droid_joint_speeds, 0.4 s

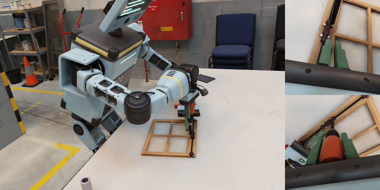R joints 100 23 -77 99 -103 99 85, 485 -70 147, 0 1 -100, -21 -98 -1, 38. L joints 62 32 -66 103 -116 38 -22, 461 -16 27, 22 -79 -58, -96 -26 0, 8. Torso joints 420. Base. Camera 775 -1096 755, -41 81 -42, 91 41 -11

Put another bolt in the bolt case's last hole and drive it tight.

[-0.02, -0.01, -0.01, -0.02, -0.02, -0.02, -0.01, 1.00, 0.00, 0.00, 0.00, 0.00, 0.00, 0.00, 0.00, 0.92, 0.000, 0.000, 0.000, 0.000]
